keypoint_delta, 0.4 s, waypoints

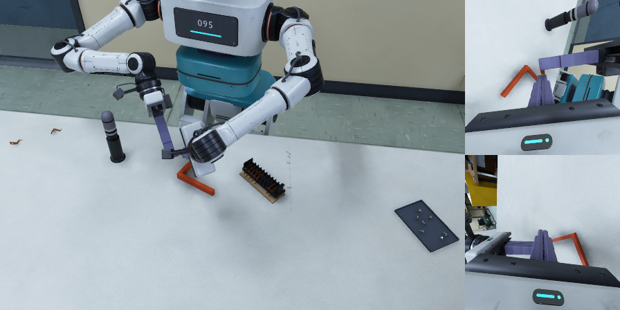R -169 824 838, 31 71 -64, -19 70 69, 1. L -128 837 854, -30 71 64, -31 -71 64, 0. Base. Camera 961, 0 70 71, 100 0 0

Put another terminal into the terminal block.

R500499500502491491496511511 L500500500499497503501503497 B500500500
